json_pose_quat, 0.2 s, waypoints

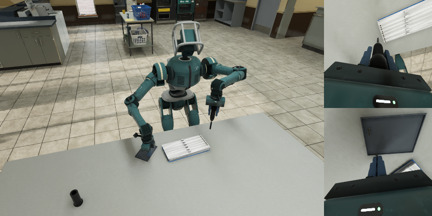R 523 -414 45, 1 7 -100, -86 52 3, 2. L 500 21 265, 0 0 -100, -50 -87 0, 35. Base. Camera 1366 -572 999, -79 23 -57, 28 96 0
{"right": {"position": [0.523, -0.414, 0.045], "rotation": [0.021, -0.491, 0.870, 0.029], "gripper": 0.002}, "left": {"position": [0.500, 0.021, 0.265], "rotation": [0.002, -0.966, 0.257, 0.000], "gripper": 0.035}, "base": [0.000, 0.000, 0.000]}

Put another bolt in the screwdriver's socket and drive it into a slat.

{"right": {"position": [0.520, -0.381, 0.051], "rotation": [0.070, -0.630, 0.770, 0.073], "gripper": 0.000}, "left": {"position": [0.500, 0.021, 0.266], "gripper": 0.000}}
